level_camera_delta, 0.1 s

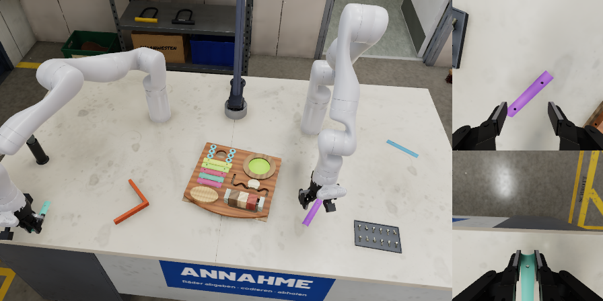R -627 1042 580, 0 100 1, -100 0 7, 21. L 307 1047 674, 0 100 0, -99 0 -16, 64. Camera 1103, 0 75 66, 100 0 0

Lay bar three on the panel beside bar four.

R500492500500500500496 L500500500
